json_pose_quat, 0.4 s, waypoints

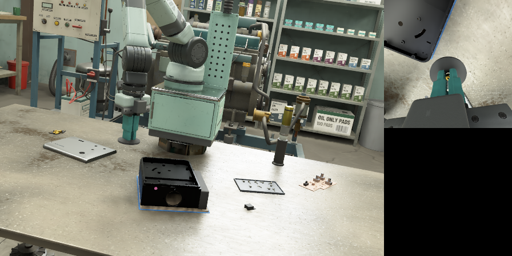R 431 -83 147, -1 0 -100, 83 -56 -1, 8. Camera 1536 284 501, -95 -16 -26, -20 97 14
{"arm": {"position": [0.431, -0.083, 0.147], "rotation": [0.002, -0.882, -0.471, 0.003], "gripper": 0.008}}

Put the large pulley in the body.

{"arm": {"position": [0.423, -0.018, 0.135], "rotation": [0.001, -0.742, -0.670, 0.001], "gripper": 0.007}}
